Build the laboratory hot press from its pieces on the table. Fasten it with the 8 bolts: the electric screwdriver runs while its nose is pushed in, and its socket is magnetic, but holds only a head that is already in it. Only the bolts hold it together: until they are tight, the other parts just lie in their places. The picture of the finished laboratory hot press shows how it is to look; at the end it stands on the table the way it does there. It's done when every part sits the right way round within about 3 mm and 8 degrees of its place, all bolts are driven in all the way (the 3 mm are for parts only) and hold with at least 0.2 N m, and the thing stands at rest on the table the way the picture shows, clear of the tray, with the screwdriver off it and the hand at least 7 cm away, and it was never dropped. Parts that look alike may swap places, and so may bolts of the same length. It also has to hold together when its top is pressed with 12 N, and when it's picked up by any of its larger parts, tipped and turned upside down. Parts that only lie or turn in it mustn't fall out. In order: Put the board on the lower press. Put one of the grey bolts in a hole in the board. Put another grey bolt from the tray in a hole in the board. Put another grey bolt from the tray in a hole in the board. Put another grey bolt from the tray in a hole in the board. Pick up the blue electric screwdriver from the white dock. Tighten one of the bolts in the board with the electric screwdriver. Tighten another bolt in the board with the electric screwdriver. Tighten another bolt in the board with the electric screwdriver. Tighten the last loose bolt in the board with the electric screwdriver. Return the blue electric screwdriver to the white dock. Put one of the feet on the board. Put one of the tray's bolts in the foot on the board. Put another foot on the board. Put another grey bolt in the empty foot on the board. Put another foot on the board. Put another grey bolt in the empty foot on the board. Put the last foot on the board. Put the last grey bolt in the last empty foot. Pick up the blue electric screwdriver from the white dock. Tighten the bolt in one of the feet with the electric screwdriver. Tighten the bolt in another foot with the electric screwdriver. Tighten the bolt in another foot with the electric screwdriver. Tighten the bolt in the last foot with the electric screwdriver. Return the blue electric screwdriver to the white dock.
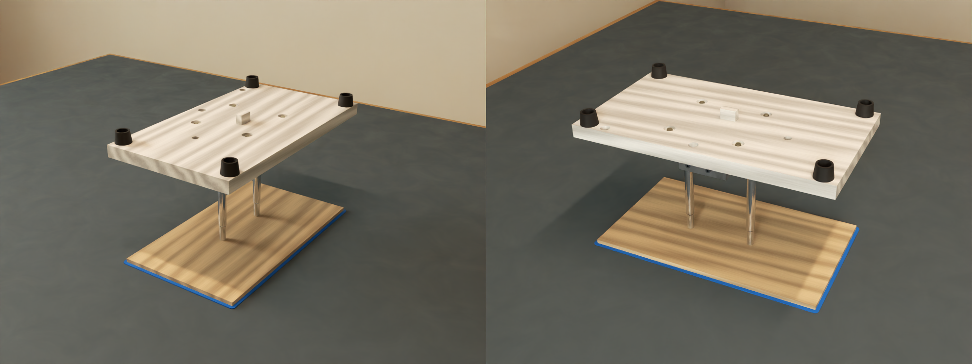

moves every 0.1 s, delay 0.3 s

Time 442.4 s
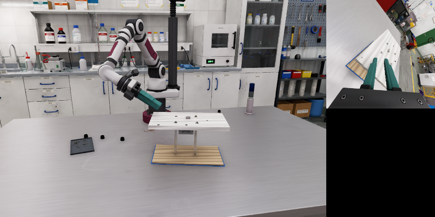C516 R493562472582556489535436432020

R448500505479478517500
R448500505481477518500
R447502505482476518500
R447507506483475518500
R447514506485475518500
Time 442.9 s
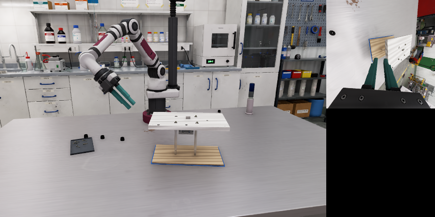C516 R465562475566574489572433482017

R448523505487475518500
R451531505489475518500
R452536505490476517500
R453537504492476517500
R454538504493476517500
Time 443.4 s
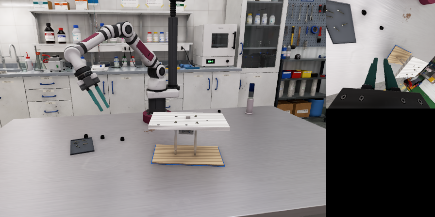C516 R433570479542590490584465541017

R457539504495477516500
R461540503496480514500
R471539502497485511500
R483536501499491508500
R492528501
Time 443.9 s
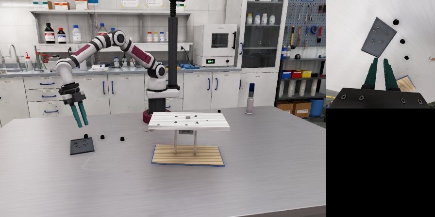C516 R411588481522597492566491575017

R497517500499499502500
R499508500
R500503500
hold
hold
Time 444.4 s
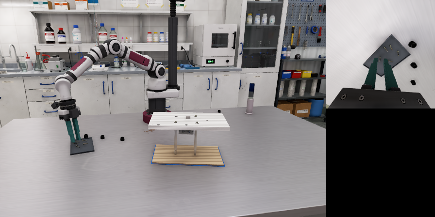C516 R403604482512599493554500584017

hold
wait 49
R500501500500500500494
R500502500
R500505500
R499509500
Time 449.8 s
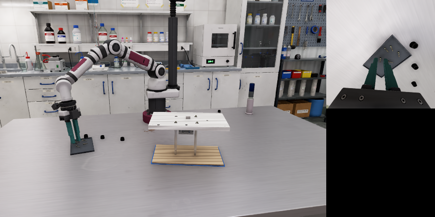C516 R403605482512599492554500584017

R499512500
R500510500
R500506499
hold
R500501500
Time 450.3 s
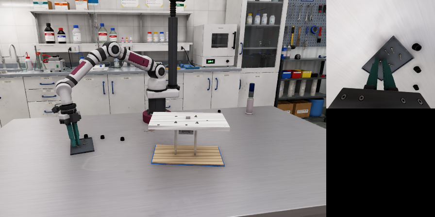C516 R403609482512599492554500584011

R500501500500500500489
hold
hold
hold
hold
hold
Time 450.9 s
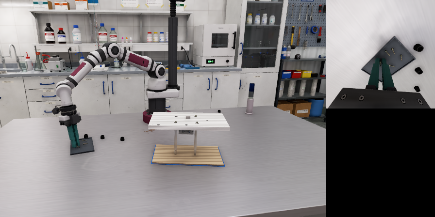C516 R402610482512599492554500584007

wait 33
R501499500
R501496500
R501487500
R501474500501501499500
R505462500501504498500
R513455499502509495500
R523453497503514491500
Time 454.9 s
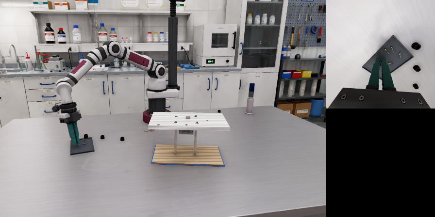C516 R403604482512599492554500584006

R531456496505519488500
R538463495507522486500
R542473495509525484500
R545482496511526483500
R546487496512526483500
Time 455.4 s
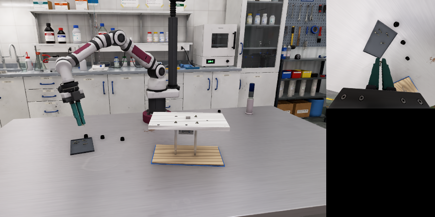C516 R414582480523597493573488568006

R546490496514526483500
R546491496515525483500
R545491496516525484500
R545490496518524484500
R545490496519522484500
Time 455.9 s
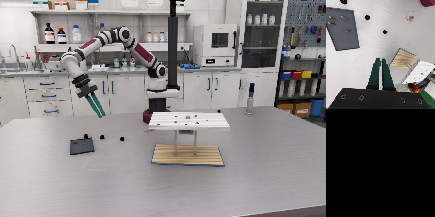C516 R441573478550587496586451516006

R545491496521521484500
R545490496522521485500
R544490496523520485500
R544491495524519485500
R544491495525518486500
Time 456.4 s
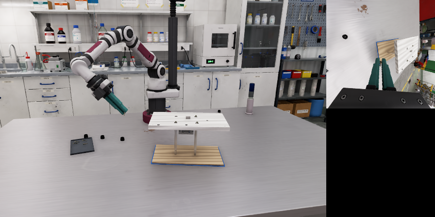C516 R462569476569573500568435466006

R544491495525517486500
R544491495526515486500
R544491495527514487500
R543491495528513487500
R541492495527512487500
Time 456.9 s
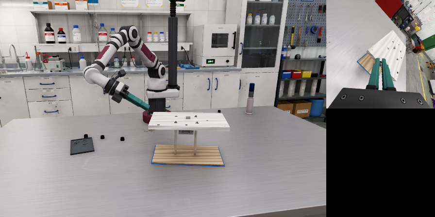C516 R486563473585552502533449421006

R537493496526510488500
R531496497522508491500
R521502498514505494500
R511509498508503496500
R505514499
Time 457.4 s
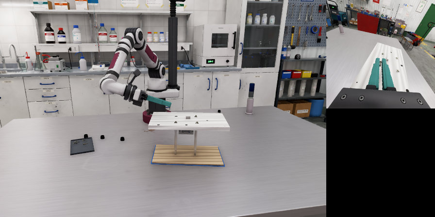C516 R508559471595531504507490401006

R501513500
hold
hold
R500500500
hold
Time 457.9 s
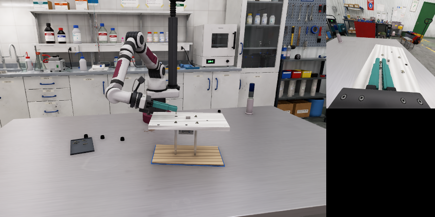C516 R513564470597525503503500400006

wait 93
R500501500
R500502500
R500503500
R500503500
R500503500
R500503501
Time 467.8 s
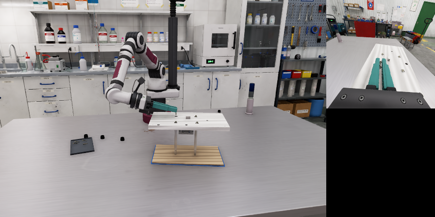C516 R513565470597526503503500400006

hold
R500502500
hold
R500502500
hold
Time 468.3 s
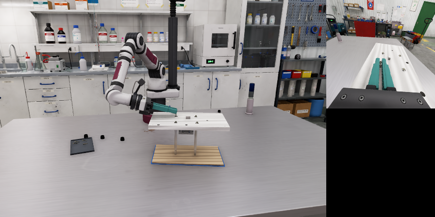C516 R513566470597526503503500400006

R500502500
R500502500
R500502500
hold
hold
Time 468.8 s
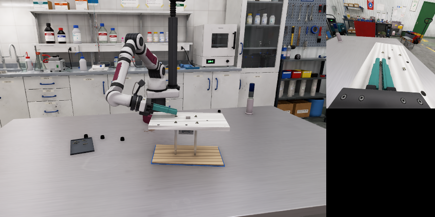C516 R513567470597525503503500400006

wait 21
R500501500
R500502500
R500503500
R500503500
hold
hold
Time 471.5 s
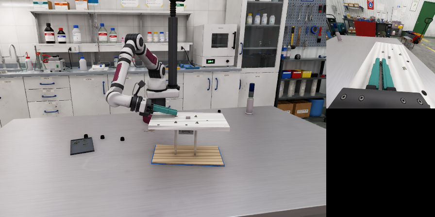C516 R513568470597526503503500400006

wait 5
R500500500500500500514
R500500500500500500509
hold
hold
hold
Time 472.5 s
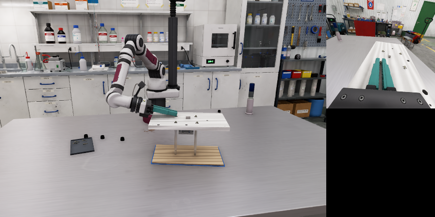C516 R513569470597526503503500400006

hold
hold
hold
hold
hold
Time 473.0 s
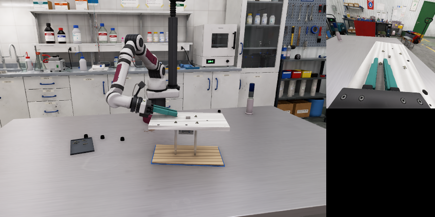C516 R513569470597526503503500400015

hold
hold
hold
hold
hold
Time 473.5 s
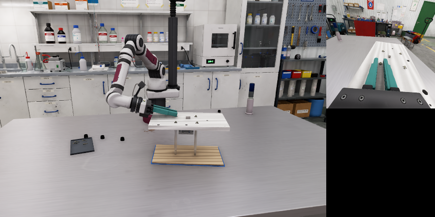C516 R513569470597526503503500400015

hold
hold
hold
hold
hold
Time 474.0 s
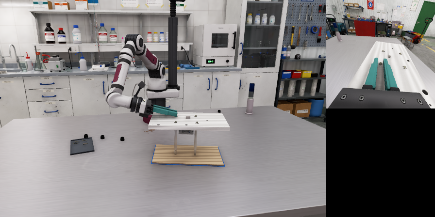C516 R513569470597526503503500400015

hold
hold
hold
hold
hold
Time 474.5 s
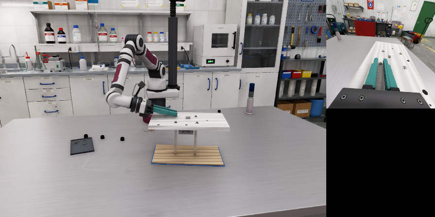C516 R513569470597526503503500400015

hold
hold
hold
hold
hold
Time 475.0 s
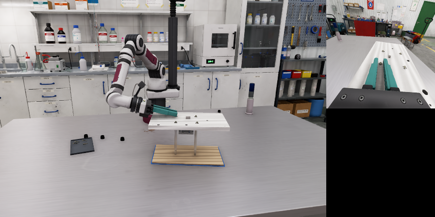C516 R513569470597526503503500400015

hold
hold
hold
hold
hold
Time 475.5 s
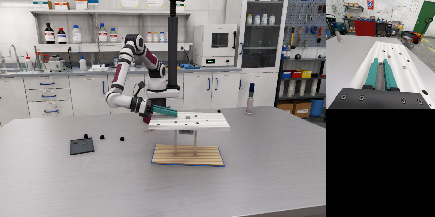C516 R513569470597526503503500400015

hold
hold
hold
hold
hold
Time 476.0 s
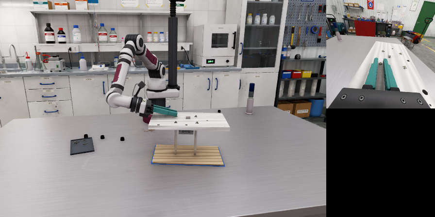C516 R513569470597526503503500400015

hold
hold
hold
hold
hold
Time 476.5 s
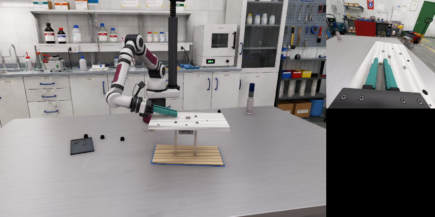C516 R513569470597526503503500400015

hold
hold
hold
hold
hold
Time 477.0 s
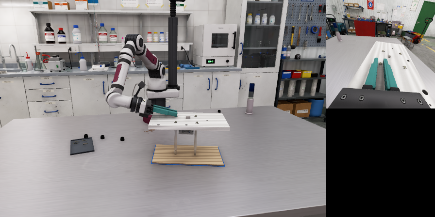C516 R513569470597526503503500400015

hold
hold
hold
hold
hold
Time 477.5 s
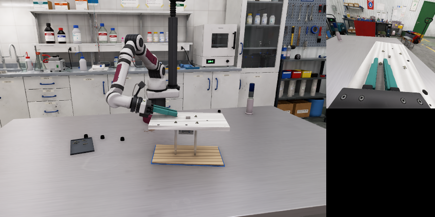C516 R513569470597526503503500400015

hold
hold
hold
hold
hold
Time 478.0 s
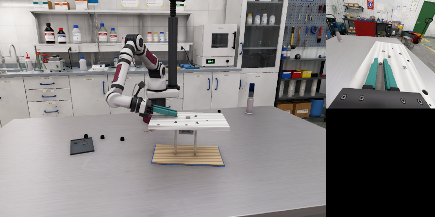C516 R513569470597526503503500400015

hold
hold
hold
hold
hold
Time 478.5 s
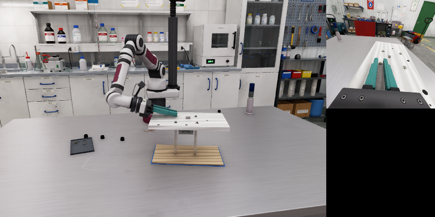C516 R513569470597526503503500400015

hold
hold
hold
hold
hold
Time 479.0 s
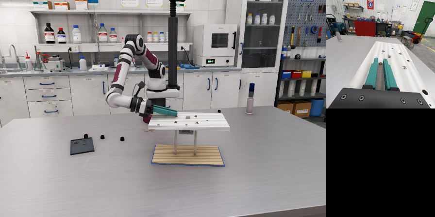C516 R513569470597526503503500400015

hold
hold
hold
hold
hold
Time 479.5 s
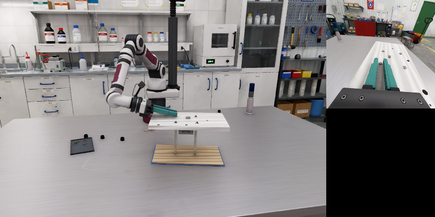C516 R513569470597526503503500400015

hold
hold
hold
hold
hold
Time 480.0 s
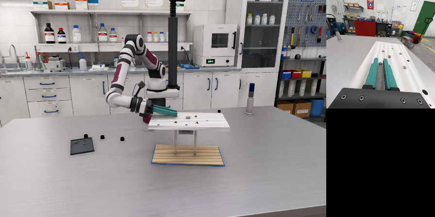C516 R513569470597526503503500400015

hold
hold
hold
hold
hold
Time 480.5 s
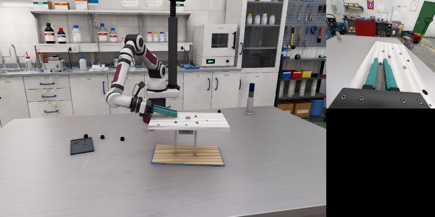C516 R513569470597526503503500400015

hold
hold
hold
hold
hold
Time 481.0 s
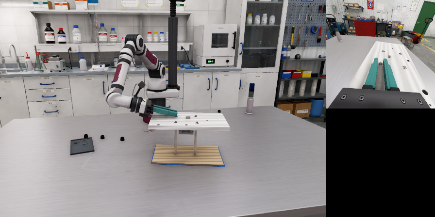C516 R513569470597526503503500400015

hold
hold
hold
hold
hold
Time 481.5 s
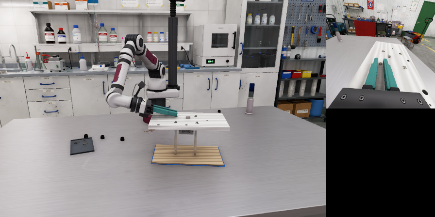C516 R513569470597526503503500400015

hold
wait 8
R500494500
R500485500
R504483500500499500500
R510488500500497501500
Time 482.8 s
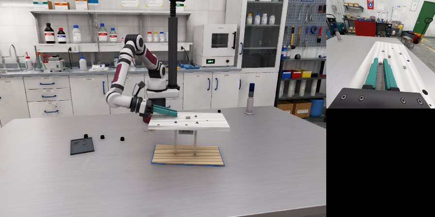C516 R513568470597526503503500400015

R521495501501494502500
R535498502501491503500
R545499503500489503500
R549500506500488504535
R550501509500488504500
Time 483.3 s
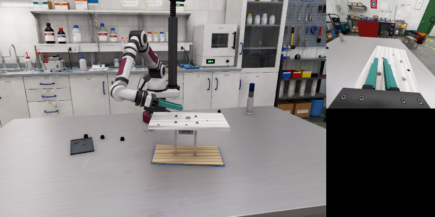C516 R520562470595528510510501401015

R551501511500489504500
R551501514499489504500
R550500517499489504500
R548500519499489504500
R547500521499489503500
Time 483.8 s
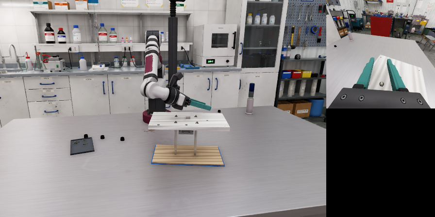C516 R547563475588536531532503405045

R546501524498490503500
R545501526498490503500
R544501528498490502500
R543501530498490502500
R541501532498491502500
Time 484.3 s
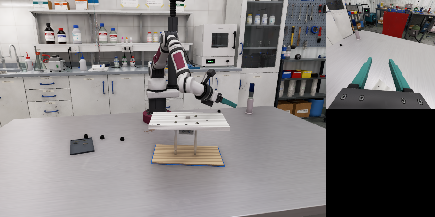C516 R573563486577543548551504414050

R539500534499491502500
R537500536498491502500
R536501539498491502500
R534501540498491501500
R532500542498491501500
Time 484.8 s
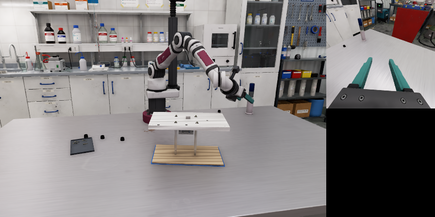C516 R598563506563549561568504426050

R530500543498492501500
R528501544498492500500
R527501545498492500500
R525501546499492500500
R523501547499492500500
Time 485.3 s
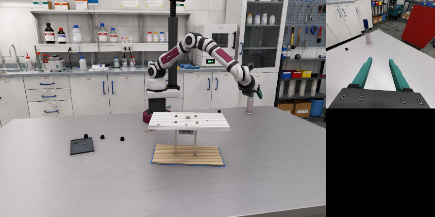C516 R613564526552553567578504437050

R521500548498492500500
R517501549498493500500
R515501550499493500500
R513501550499492500500
R512501551499492499500
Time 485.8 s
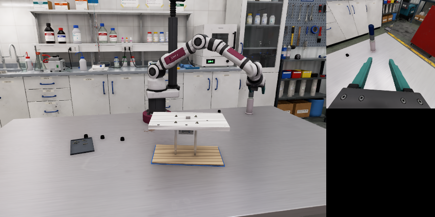C516 R626564552540556573587502450050

R509501549499493499500
R507500547499494500500
R505502539500495499500
R504504530500497499500
R505507522500498500500
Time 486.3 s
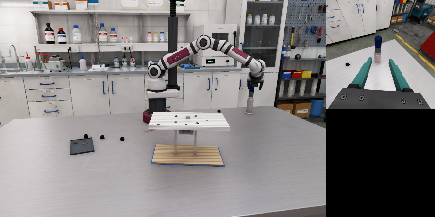C516 R633565579530558576593501463050

R505509516
R503507510
R501503504
hold
hold
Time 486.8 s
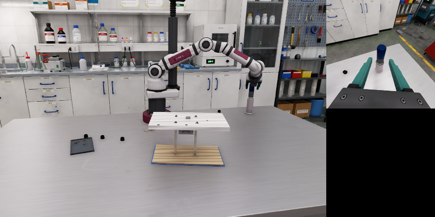C516 R635568593526558577595501468050

R500500500
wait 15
R501502503
R502504506
R504507510
R505510514
R506512517
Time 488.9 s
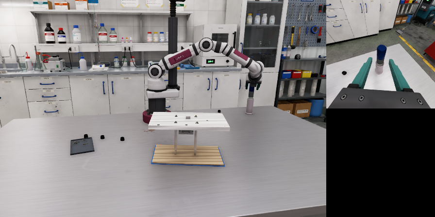C516 R636569594526558577595501467050

R506512517
R504509512
R503505506
hold
hold
